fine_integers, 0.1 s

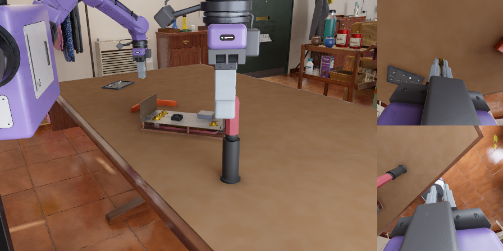R 457 -346 1001, 0 0 -100, -24 -97 0, 19. L 384 696 840, 1 0 -100, -27 -96 0, 10. Base. Camera 317 -816 1155, 17 92 -35, 98 -19 -2
45744,-34596,100136,31139,-3811,-6,1875,38383,69582,84049,31077,-4329,101,982,0,0,0

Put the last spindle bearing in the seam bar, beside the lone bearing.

46970,-32979,100133,31285,-3275,3,1875,35894,70893,83920,31115,-3838,37,0,3,0,9
